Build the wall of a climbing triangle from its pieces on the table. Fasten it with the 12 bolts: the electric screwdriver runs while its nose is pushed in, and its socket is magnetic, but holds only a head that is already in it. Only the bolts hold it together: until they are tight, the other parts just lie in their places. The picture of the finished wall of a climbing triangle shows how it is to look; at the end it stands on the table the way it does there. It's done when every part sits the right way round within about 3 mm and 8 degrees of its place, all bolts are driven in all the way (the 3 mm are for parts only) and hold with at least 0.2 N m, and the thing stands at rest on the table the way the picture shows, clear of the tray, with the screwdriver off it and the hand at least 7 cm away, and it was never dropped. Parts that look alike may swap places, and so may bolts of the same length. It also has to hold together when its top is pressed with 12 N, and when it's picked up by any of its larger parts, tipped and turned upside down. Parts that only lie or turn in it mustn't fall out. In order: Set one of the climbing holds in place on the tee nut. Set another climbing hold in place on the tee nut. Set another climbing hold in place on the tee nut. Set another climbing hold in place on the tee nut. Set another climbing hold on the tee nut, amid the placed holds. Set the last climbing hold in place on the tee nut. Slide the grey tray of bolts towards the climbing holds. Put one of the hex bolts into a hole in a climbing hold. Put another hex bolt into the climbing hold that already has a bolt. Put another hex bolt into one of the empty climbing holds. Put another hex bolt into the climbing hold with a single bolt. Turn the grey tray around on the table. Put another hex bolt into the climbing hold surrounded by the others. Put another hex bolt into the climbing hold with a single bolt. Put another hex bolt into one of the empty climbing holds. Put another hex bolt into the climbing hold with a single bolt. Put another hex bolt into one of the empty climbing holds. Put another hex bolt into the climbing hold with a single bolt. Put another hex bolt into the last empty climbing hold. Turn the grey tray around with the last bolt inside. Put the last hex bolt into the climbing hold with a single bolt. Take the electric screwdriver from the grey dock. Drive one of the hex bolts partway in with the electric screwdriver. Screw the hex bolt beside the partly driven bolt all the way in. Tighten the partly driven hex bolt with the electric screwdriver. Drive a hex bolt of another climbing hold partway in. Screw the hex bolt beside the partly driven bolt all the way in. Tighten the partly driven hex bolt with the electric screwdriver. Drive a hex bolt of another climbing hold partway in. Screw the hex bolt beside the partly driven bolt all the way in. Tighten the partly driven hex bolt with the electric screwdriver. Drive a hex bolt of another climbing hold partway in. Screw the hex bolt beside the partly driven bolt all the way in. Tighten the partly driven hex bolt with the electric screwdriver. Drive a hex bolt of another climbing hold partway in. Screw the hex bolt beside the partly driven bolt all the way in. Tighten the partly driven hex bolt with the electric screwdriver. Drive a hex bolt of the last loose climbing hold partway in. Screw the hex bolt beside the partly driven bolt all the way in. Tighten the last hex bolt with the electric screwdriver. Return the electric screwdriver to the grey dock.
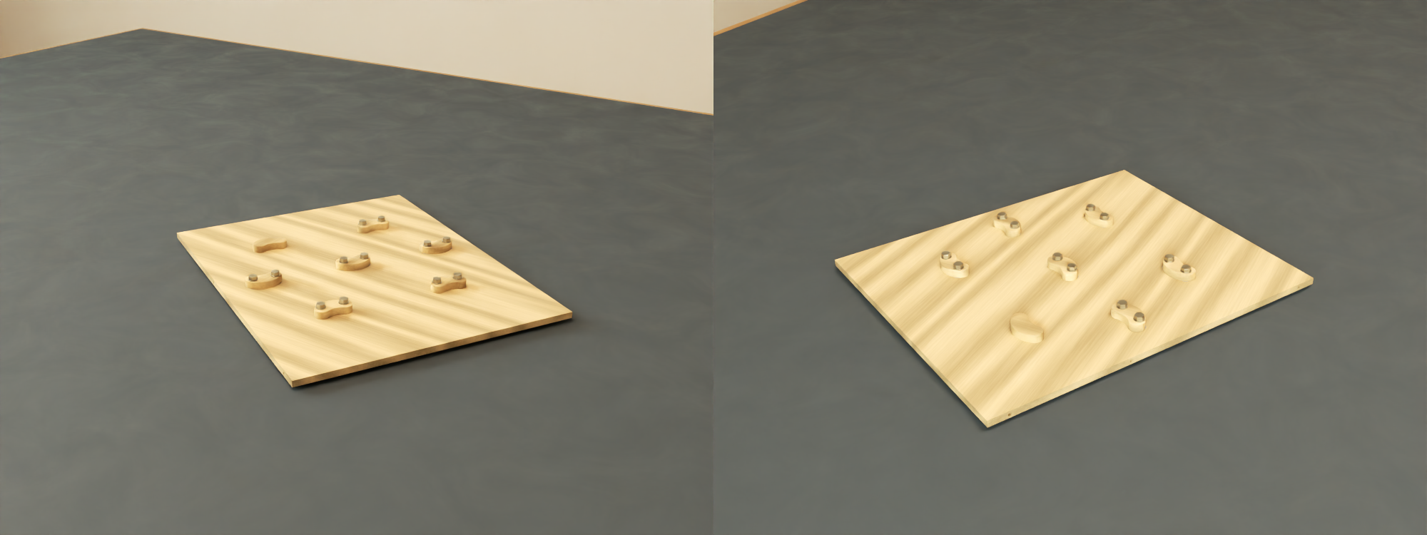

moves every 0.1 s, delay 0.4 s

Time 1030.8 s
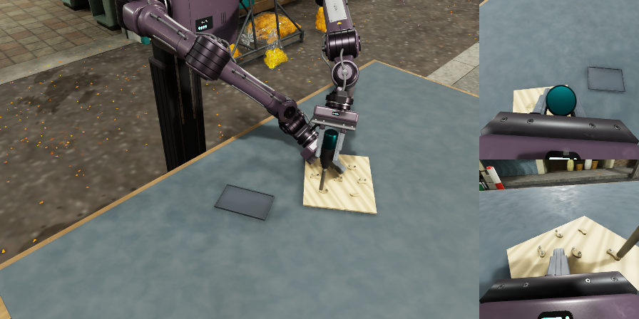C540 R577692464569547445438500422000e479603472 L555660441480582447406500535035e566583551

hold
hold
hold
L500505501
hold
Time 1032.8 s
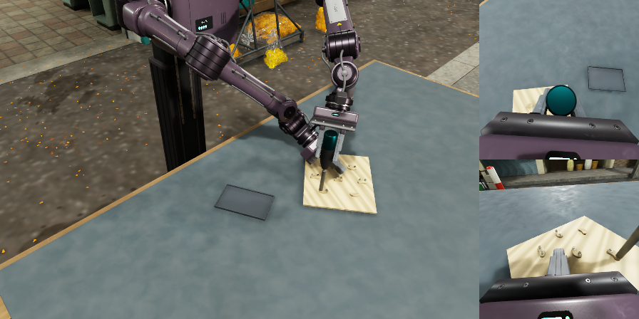C540 R577692464569547445438500422000e479603472 L555661441480582446406500535035e566583552

hold
L500505501
hold
hold
hold
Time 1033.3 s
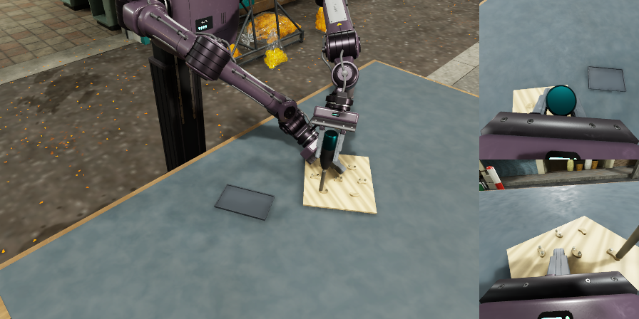C540 R577692464569547445438500422000e479603472 L555661441480582446406500535035e566583552

L500505501
hold
hold
hold
L500503501
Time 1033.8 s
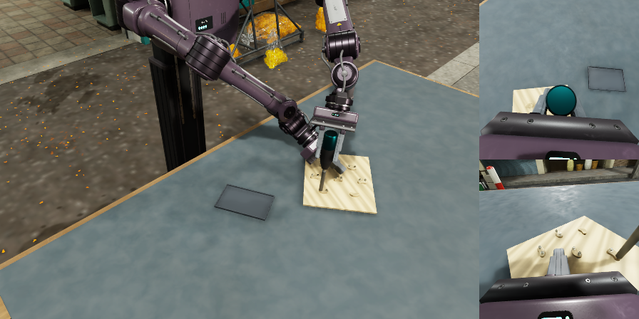C540 R577692464569547445438500422000e479603472 L555661441480582446406500535035e566583552

L500500501
L500498500
hold
hold
hold
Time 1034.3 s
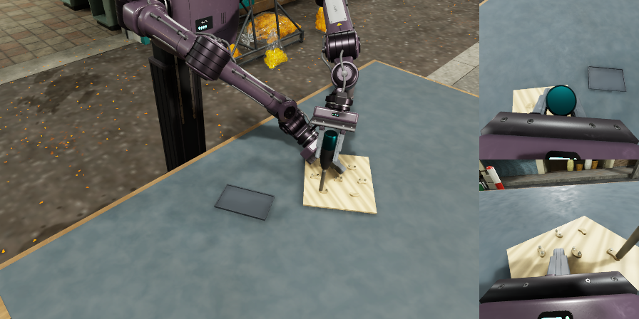C540 R577692464569547445438500422000e479603472 L555661441480582446406500535035e566583552

hold
hold
hold
hold
hold
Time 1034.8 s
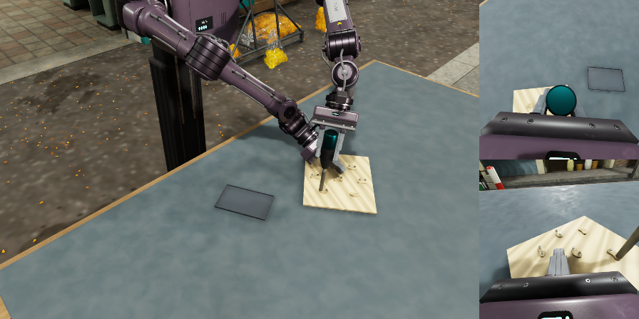C540 R577692464569547445438500422000e479603471 L555660441480582446406500535035e566583552

hold
hold
hold
hold
hold
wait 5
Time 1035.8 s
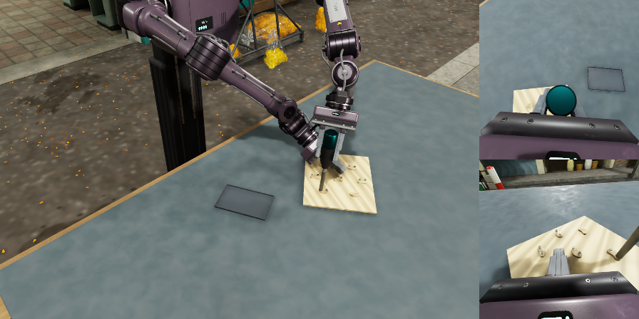C540 R577692464569547445438500422000e479603471 L555660441480582446406500535035e566583552

hold
hold
hold
hold
hold
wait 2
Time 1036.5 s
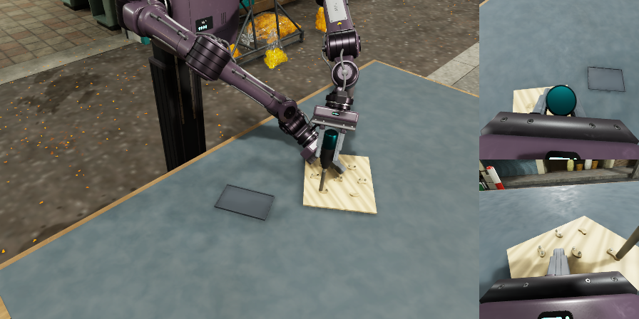C540 R577692464569547445438500422000e479603471 L555660441480582446406500535035e566583552

hold
hold
hold
L500500501
L501497501
L501493501
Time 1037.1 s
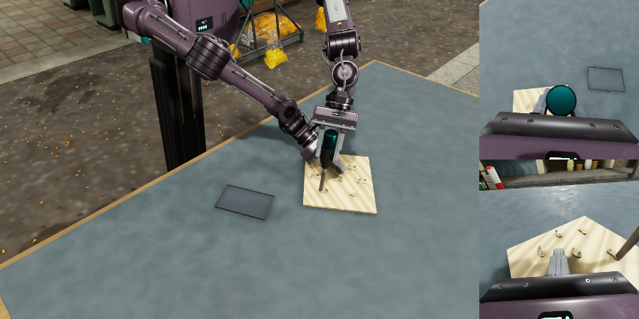C540 R577692464569547445438500422000e479603471 L555660441480582446406500535035e566583552

L500490501
L501488500
L504494500
L508498499
L509499498
L507499498
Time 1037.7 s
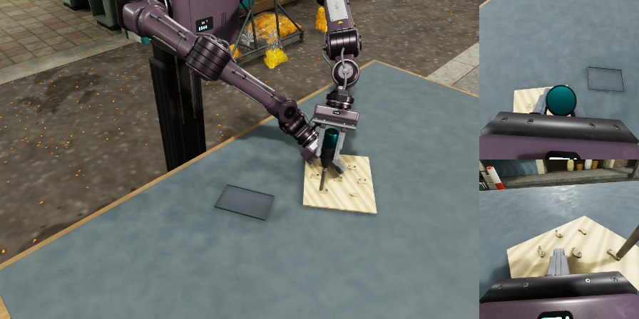C540 R577692464569547445438500422000e478603471 L555658441480582446406500535035e567582553

L504500499
L500501501
L499501501
L499502500
L499502500
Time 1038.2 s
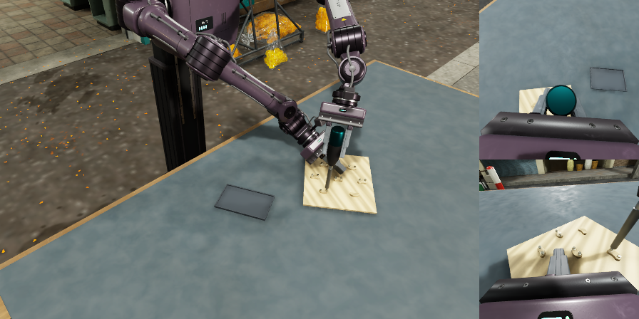C540 R577692464569547445438500422000e479603471 L559657440480582446406500535035e566582552

L499502500
L500501501
L500502501
L500504501
L500506501
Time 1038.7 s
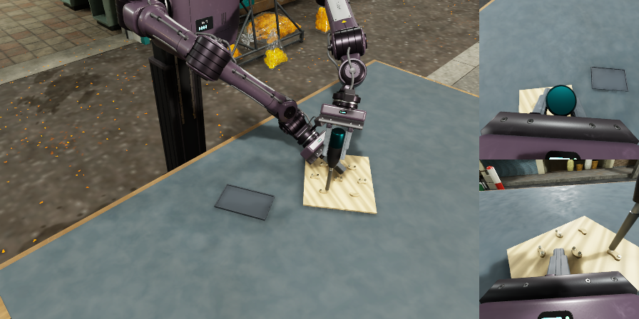C540 R577692464569547445438500422000e478603471 L559659440480582446406500535035e566582551

L500507501
L500508501
hold
L500506501
hold
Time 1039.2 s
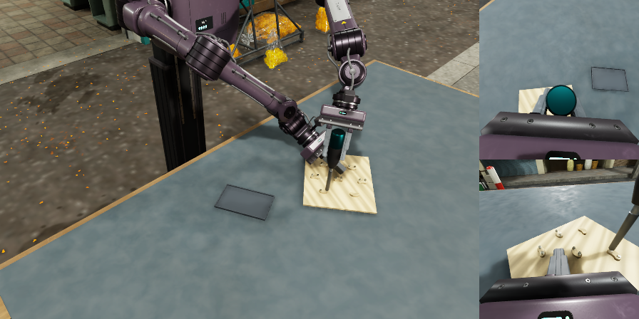C540 R577692464569547445438500422000e479603471 L559659440480582446406500535035e566583551

L500505500
L500505501
L499505501
hold
L500505501
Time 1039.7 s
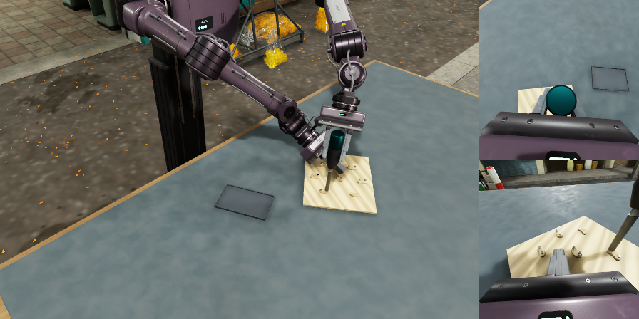C540 R577692464569547445438500422000e479603472 L559660440480582446406500535035e566584551

hold
hold
hold
L500505500
hold
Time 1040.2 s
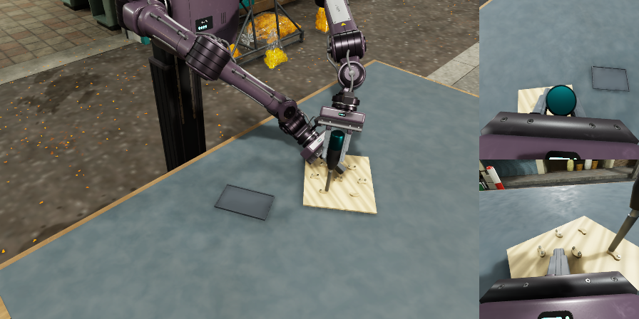C540 R577692464569547445438500422000e479603472 L559660440480582446406500535035e566584551

hold
hold
L500505501
hold
hold
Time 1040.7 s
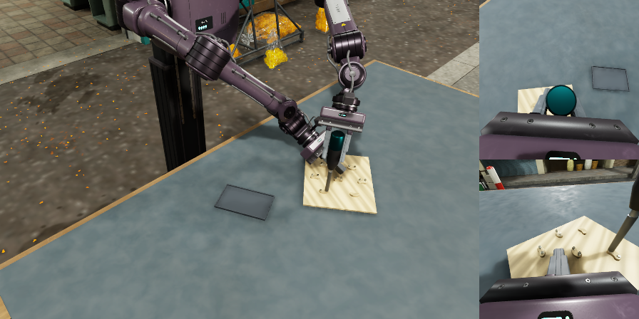C540 R577692464569547445438500422000e479603472 L559660440480582447406499535035e565584551

hold
hold
hold
hold
L500505501
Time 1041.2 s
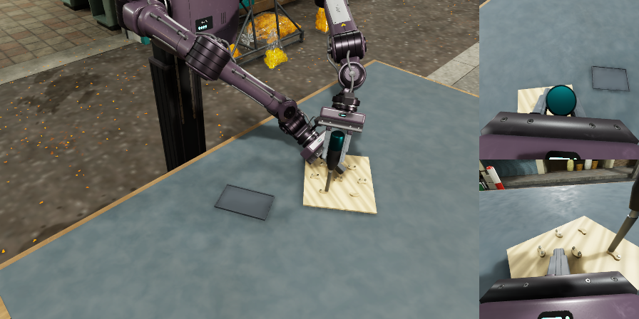C540 R577692464569547445438500422000e479603472 L559661440480582446406499535035e566584551

hold
L500505501
hold
L500505501
hold
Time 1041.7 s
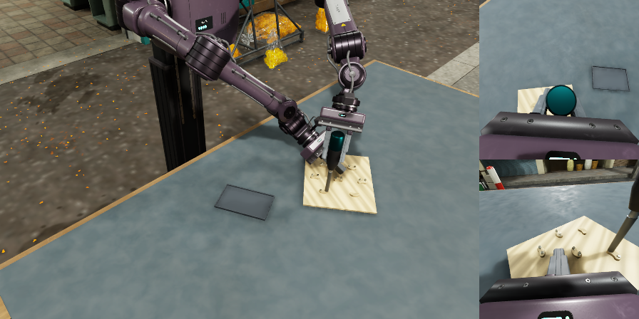C540 R577692464569547445438500422000e479603471 L559661440480582446406500535035e565584551

L499505501
L499504501
L499500500
L500497500
hold
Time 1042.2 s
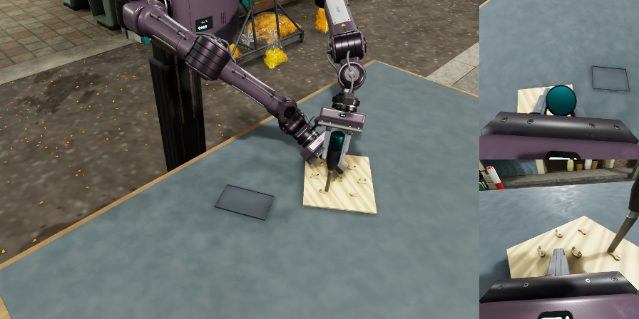C540 R577692464569547445438500422000e479603472 L559661440480582446406500535035e566584551

hold
hold
hold
hold
hold
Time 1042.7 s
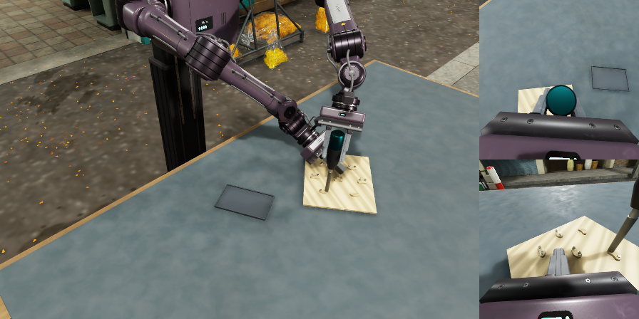C540 R577692464569547445438500422000e479603471 L559660440480582447406500535035e566583551

hold
hold
hold
hold
hold
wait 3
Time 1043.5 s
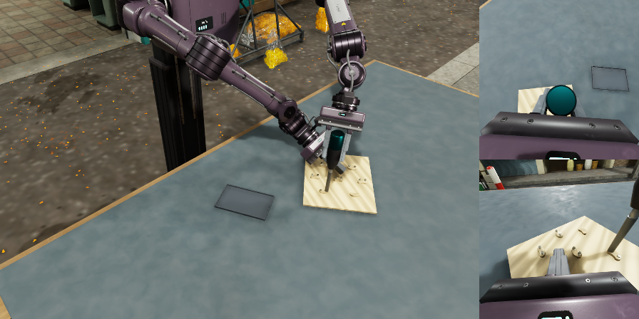C540 R577692464569547445438500422000e479603471 L559660440480582446406500535035e566583551

hold
hold
hold
hold
hold
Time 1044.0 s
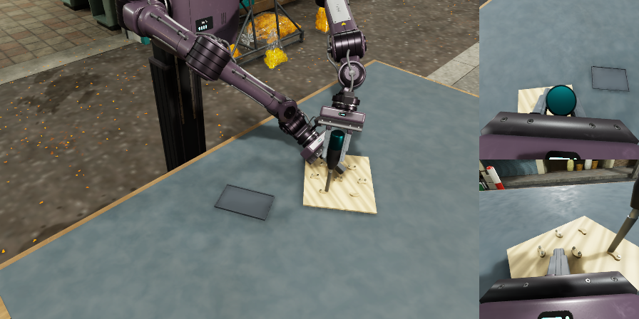C540 R577692464569547445438500422000e479603471 L559660440480582446406500535035e566583551

hold
hold
hold
hold
hold
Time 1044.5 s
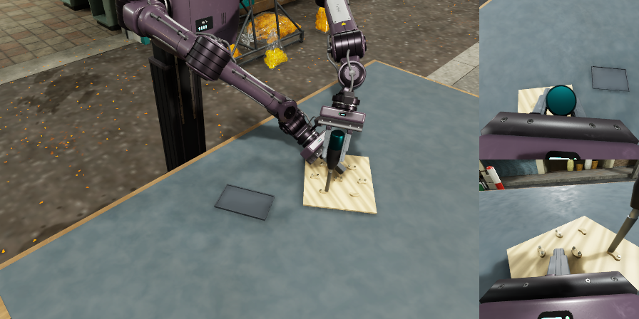C540 R577692464569547445438500422000e479603471 L559660440480582446406500535035e566583551

hold
hold
hold
hold
hold
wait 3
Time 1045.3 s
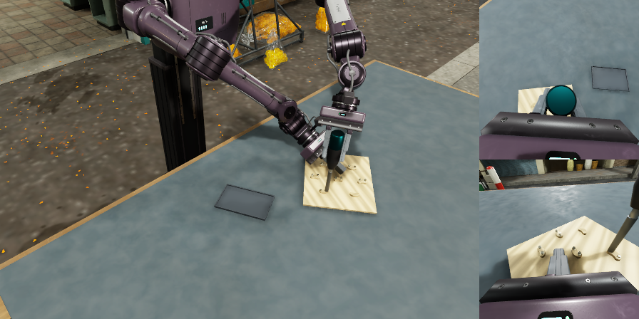C540 R577692464569547445438500422000e479603471 L559660440480582446406500535035e566583551

hold
L499498501
L500495500
L500491500
L500488500
L501490501
L506494502
L513497505
L522498509
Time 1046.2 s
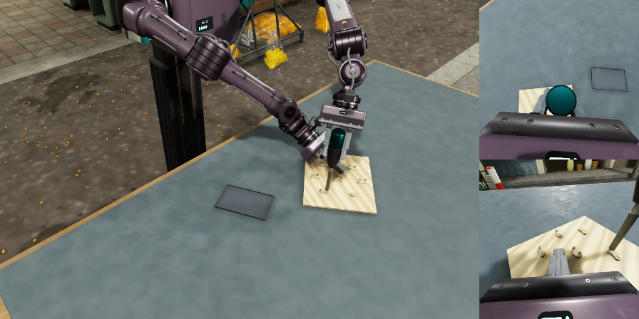C540 R577692464569547445438500422000e478603471 L559658440480582446406500535035e566583551

L529498512
L532498513
L531499513
L530499513
L526500512
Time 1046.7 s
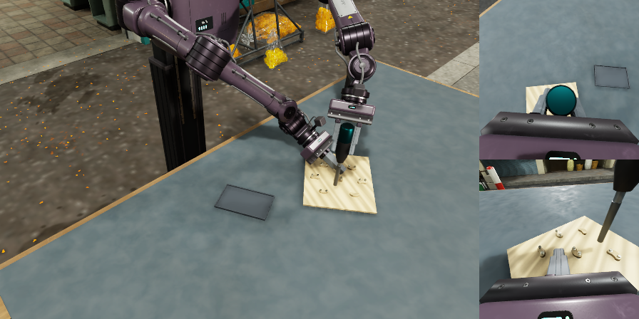C540 R577692464569547445438500422000e479603471 L566656443480582446406500535035e567581553

L521500509
L513500506
L505500503
hold
hold
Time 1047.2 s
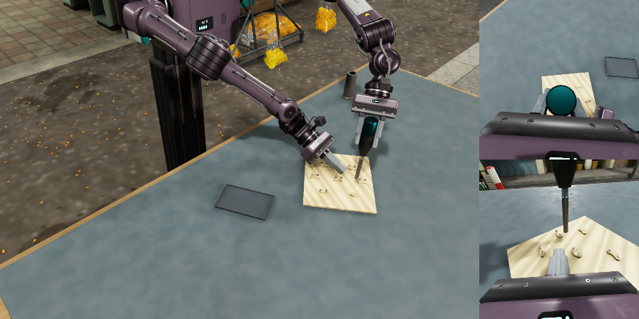C540 R577692464569547445438500422000e478603471 L583656450480582446406500535035e570581558

hold
hold
hold
hold
hold
hold
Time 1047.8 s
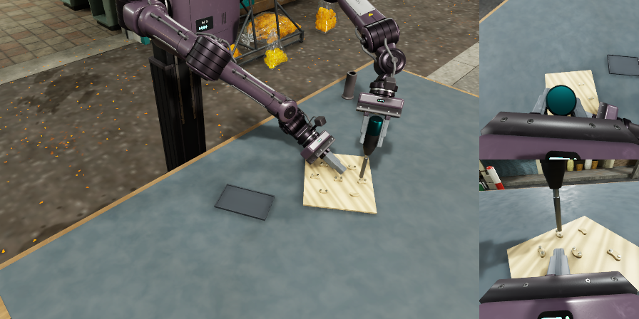C540 R577692464569547445438500422000e478603471 L585656451480582446406500535035e571581558

hold
hold
hold
hold
hold
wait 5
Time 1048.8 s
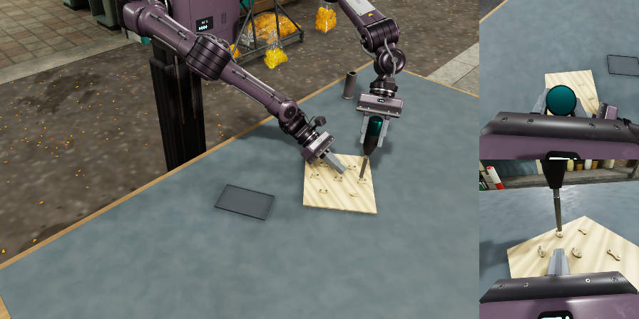C540 R577692464569547445438500422000e478603471 L585656451480582446406500535035e571581558

hold
hold
hold
hold
hold
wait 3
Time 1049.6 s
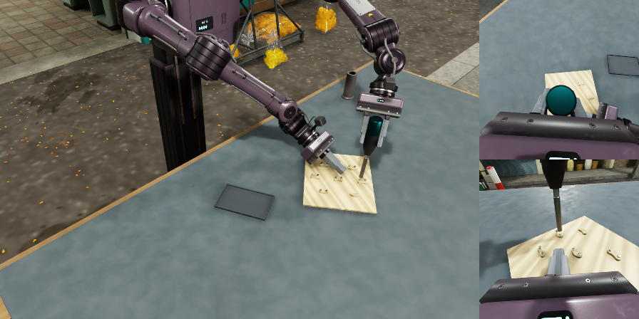C540 R577692464569547445438500422000e478603471 L585656451480582446406500535035e571581558

hold
hold
hold
hold
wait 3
L500500501
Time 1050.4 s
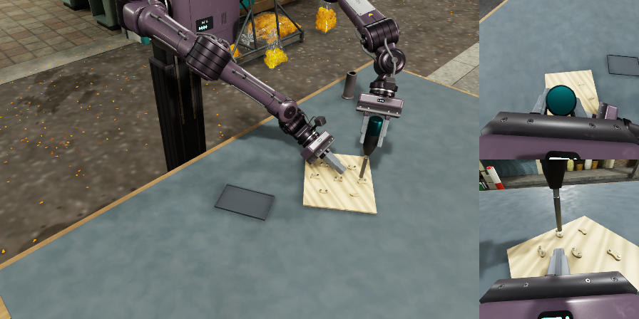C540 R577692464569547445438500422000e478603471 L585656451480582446406500535035e571581558

L500502501
L499502501
hold
L498500500
L498501501
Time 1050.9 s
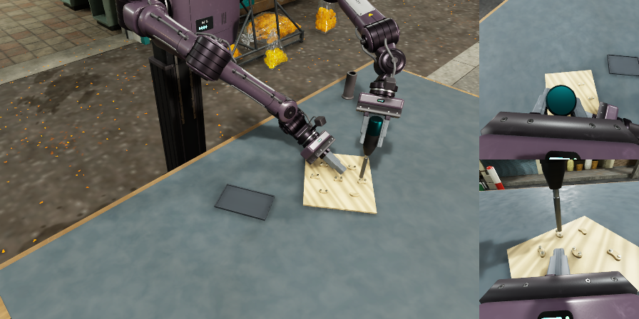C540 R577692464569547445438500422000e478603471 L585657451480582446406500535035e571581558

L498501501
L499501501
L499501500
L499501500
hold
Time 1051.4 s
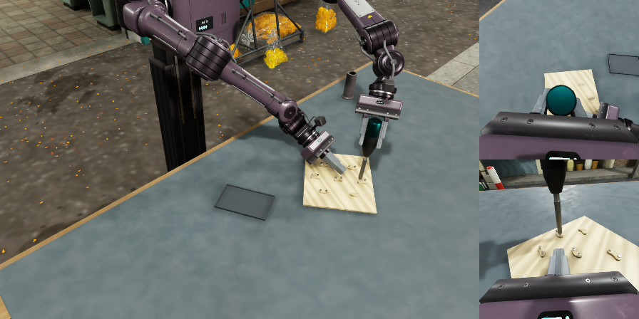C540 R577692464569547445438500422000e478603471 L585658451480582446406500535035e571582559

hold
hold
hold
hold
hold
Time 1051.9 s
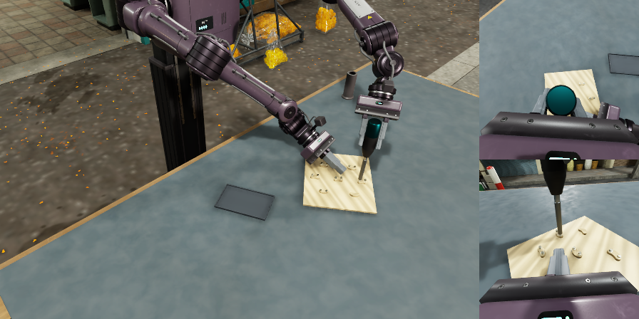C540 R577692464569547445438500422000e479603471 L585658451480582446406500535035e571582559

hold
hold
hold
hold
hold
hold
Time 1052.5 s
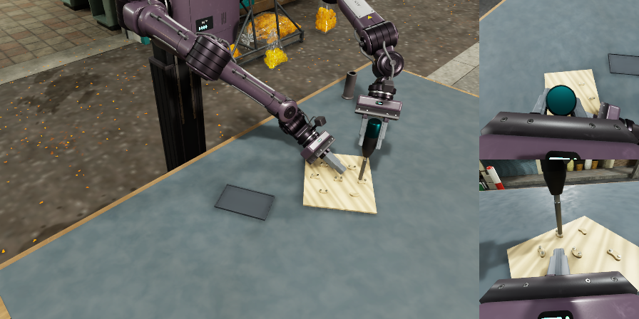C540 R577692464569547445438500422000e479603471 L585658451480582446406500535035e571583559

hold
hold
hold
hold
hold
hold
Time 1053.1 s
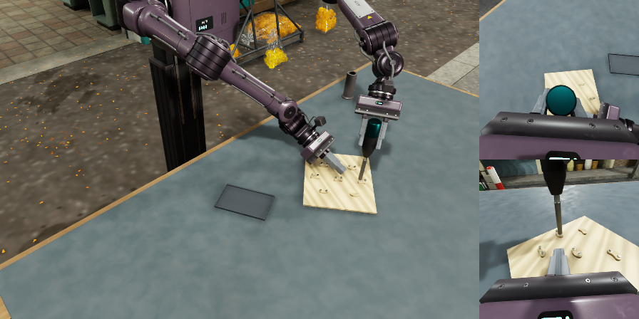C540 R577692464569547445438500422000e479603471 L585658451480582446406500535035e571583559

hold
hold
hold
hold
hold
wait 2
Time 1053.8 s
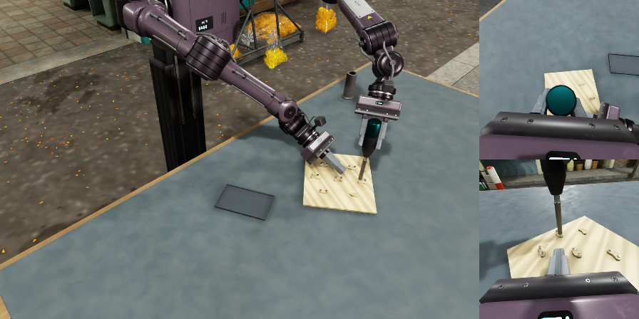C540 R577692464569547445438500422000e479603471 L585658451480582446406500535035e571583559

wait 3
L499502500
L499504500
L499505501
L499506500
L499507500
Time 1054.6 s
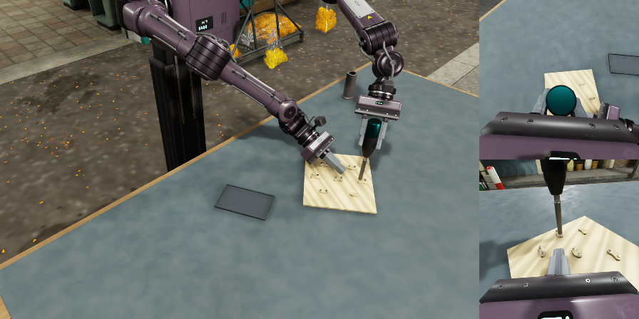C540 R577692464569547445438500422000e479603471 L585658451480582446406500535035e571583559

hold
hold
hold
hold
hold
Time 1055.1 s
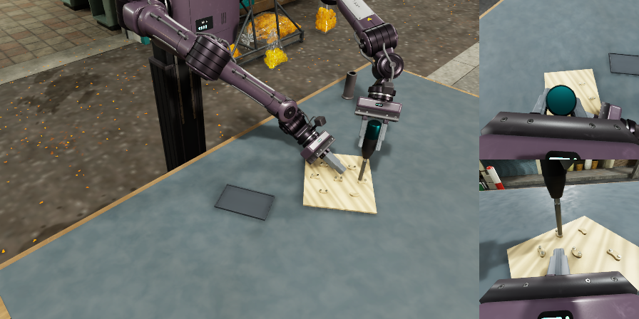C540 R577692464569547445438500422000e479603471 L585660451480582446406500535035e571583558

hold
hold
hold
hold
hold
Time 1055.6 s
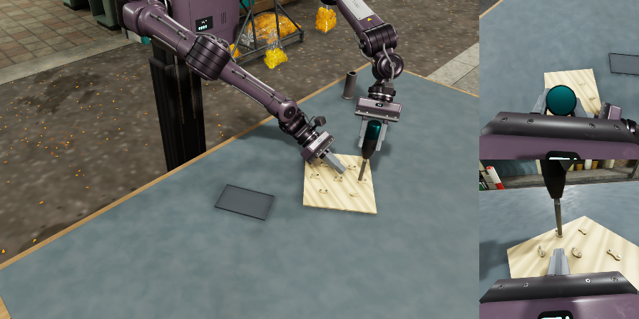C540 R577692464569547445438500422000e479603471 L585660451480582446406500535035e571583558

L499504501
hold
hold
L499502500
L500498500
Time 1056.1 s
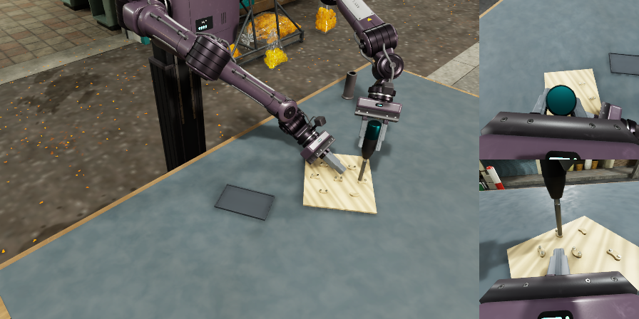C540 R577692464569547445438500422000e479603471 L585660451480582446406500535035e571584558

L500497500
L500498500
hold
hold
hold
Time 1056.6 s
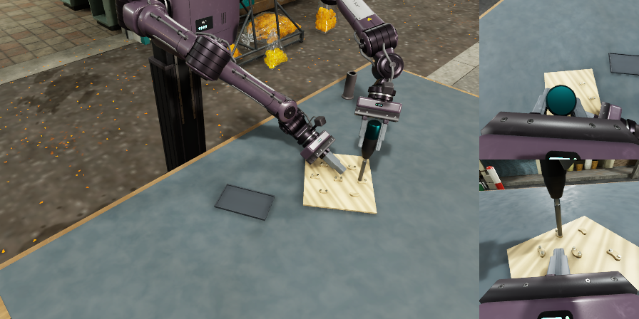C540 R577692464569547445438500422000e479603471 L585659451480582446406500535035e571583558

hold
hold
hold
hold
hold
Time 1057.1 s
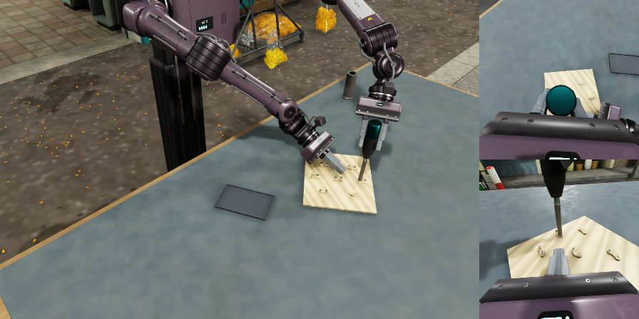C540 R577692464569547445438500422000e478603471 L585659451480582446406500535035e571583558

hold
hold
hold
hold
hold
